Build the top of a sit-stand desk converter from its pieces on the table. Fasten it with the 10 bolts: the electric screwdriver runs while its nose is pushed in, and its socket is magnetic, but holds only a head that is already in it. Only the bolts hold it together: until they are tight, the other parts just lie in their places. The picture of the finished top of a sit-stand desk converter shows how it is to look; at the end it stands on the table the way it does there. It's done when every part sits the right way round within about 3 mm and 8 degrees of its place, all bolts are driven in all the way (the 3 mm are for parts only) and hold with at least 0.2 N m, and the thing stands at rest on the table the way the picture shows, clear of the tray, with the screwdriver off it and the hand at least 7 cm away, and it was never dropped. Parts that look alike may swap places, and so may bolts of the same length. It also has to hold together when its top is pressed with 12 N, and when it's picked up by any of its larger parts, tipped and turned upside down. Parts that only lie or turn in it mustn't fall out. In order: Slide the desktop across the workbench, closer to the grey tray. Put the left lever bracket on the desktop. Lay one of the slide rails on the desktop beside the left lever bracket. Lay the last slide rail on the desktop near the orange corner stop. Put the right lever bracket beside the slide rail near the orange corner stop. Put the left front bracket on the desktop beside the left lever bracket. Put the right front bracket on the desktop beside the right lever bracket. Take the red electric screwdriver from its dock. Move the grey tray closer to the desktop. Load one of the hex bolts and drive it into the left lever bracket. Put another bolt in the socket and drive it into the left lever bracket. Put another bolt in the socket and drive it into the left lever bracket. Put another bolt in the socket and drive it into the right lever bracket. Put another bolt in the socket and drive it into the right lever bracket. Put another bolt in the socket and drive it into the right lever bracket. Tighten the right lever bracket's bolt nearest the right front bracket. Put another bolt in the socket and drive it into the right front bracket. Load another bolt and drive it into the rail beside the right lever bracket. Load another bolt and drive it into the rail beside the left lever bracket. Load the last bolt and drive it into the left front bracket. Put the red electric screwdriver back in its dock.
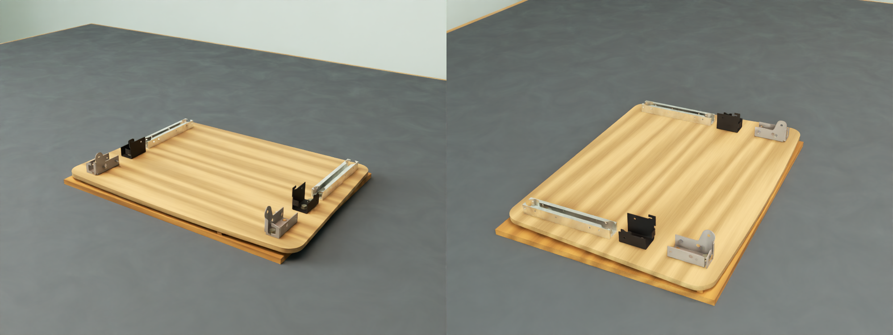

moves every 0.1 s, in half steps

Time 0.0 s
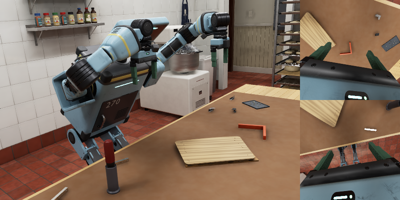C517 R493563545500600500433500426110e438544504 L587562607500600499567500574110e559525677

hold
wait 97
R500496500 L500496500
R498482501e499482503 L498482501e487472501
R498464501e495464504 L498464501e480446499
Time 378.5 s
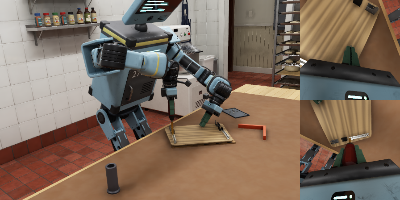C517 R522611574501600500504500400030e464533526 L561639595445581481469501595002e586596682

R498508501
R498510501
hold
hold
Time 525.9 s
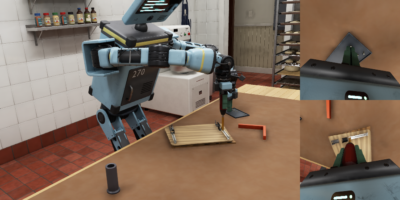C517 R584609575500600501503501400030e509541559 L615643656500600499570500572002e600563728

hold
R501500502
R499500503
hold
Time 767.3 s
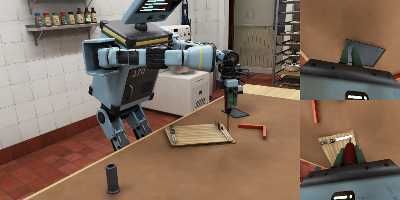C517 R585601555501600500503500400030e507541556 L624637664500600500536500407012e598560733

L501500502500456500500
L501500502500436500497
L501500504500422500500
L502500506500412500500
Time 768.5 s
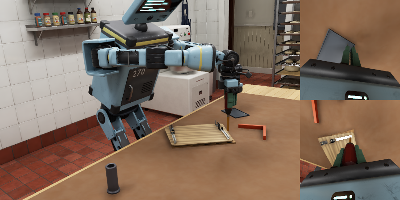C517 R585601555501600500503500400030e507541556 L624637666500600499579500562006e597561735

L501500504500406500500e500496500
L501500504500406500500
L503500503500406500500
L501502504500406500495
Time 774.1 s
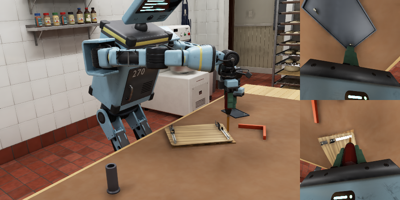C517 R585601555501600500503500400030e507541556 L625642668500600500421500561000e596564735

L500500500
hold
hold
hold
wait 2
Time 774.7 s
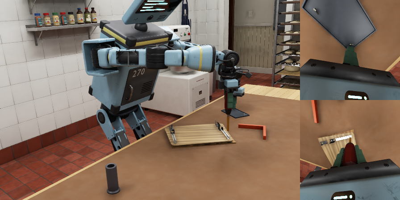C517 R585601555501600500503500400030e507541556 L625642668500600500421500561000e596564735

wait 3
L499498496
L495498493
L493498492
L493500492
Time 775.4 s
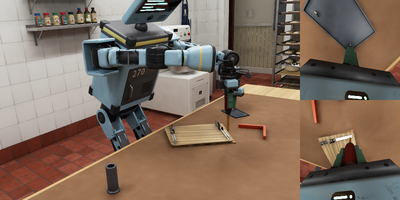C517 R585601555501600500503500400030e507541556 L625642667500600500421500561000e597564735

L495500491
L495500491
L495500491
L493500494
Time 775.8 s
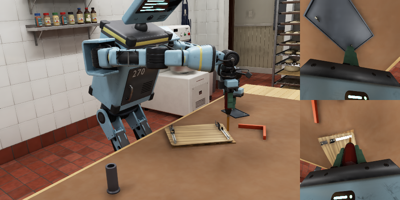C517 R585601555501600500503500400030e507541556 L623642664500600500421500561000e597565734

L493500494
L493500492
L493500492
L495500491
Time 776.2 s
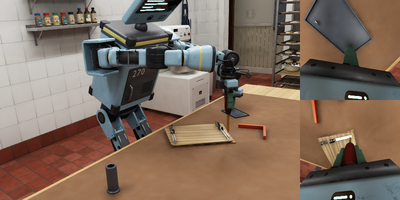C517 R585601555501600500503500400030e507541556 L622642663500600500421500561000e597565733

L494500490
L492500490
hold
L497500499
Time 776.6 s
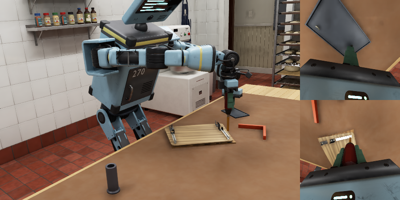C517 R585601555501600500503500400030e507541556 L620642661500600500421500561000e597566732

L500500500
hold
hold
hold
L500498500
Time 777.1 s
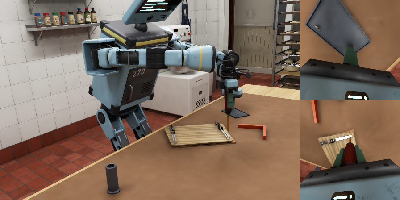C517 R585601555501600500503500400030e507541556 L620642661500600500421500561000e597566732

L500496500500500500514
L501490502500500500506
L501486504
L503484503500500500496
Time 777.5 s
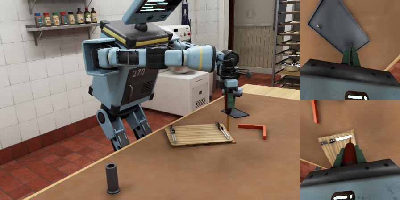C517 R585601555501600500503500400030e507541556 L620641661500600500421500561005e597565732

L503484501500500500507
L503488501
L503492501
hold
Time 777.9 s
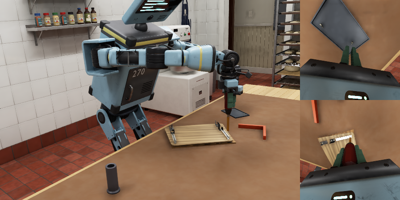C517 R585601555501600500503500400030e507541556 L621637662500600500421500561008e597564733

hold
hold
hold
hold
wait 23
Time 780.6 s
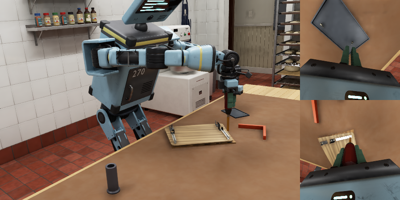C517 R585601555501600500503500400030e507541556 L621637662500600500421500561008e597564733

hold
hold
hold
hold
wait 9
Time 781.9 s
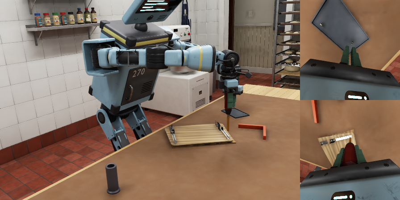C517 R585601555501600500503500400030e507541556 L621637662500600500421500561008e597564733

hold
hold
hold
hold
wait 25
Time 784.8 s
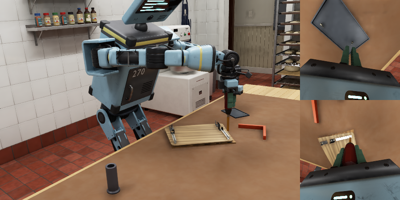C517 R585601555501600500503500400030e507541556 L621637662500600500421500561008e597564733

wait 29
R500502500 L498502501
R500506500 L496506501500502500500
R500508500 L496510501500504500500
R499508498 L496510501
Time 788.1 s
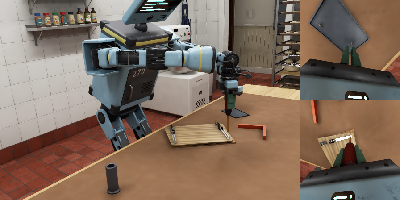C517 R585602555501600500503500400030e507542556 L621639662500600500422500562008e597565733

R499510498 L498510501500502500500
R500510500 L498510501
R500510500 L498510501500502500500
R500508500 L500510500
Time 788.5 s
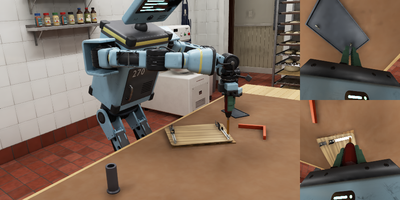C517 R585605555501600500503500400030e507544556 L620641662500600500422500563008e597565733

R498508501 L500510500
R498510501 L500508500
R500510500 L500506500
R500510500
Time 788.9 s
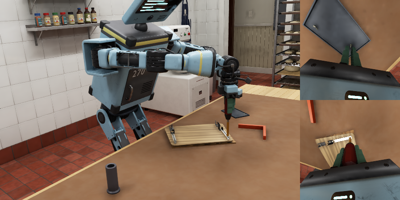C517 R584607555501600500503500400030e507545556 L620643662500600500423500563008e597566732

R500510500
R500510500
R500498500
hold
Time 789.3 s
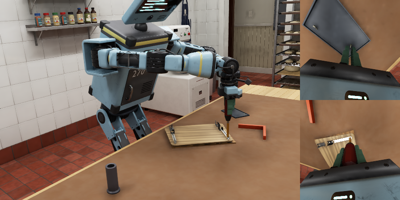C517 R584609555501600500503500400030e507546556 L620643662500600500423500563008e597566732

hold
hold
hold
hold
L500500500500500500503
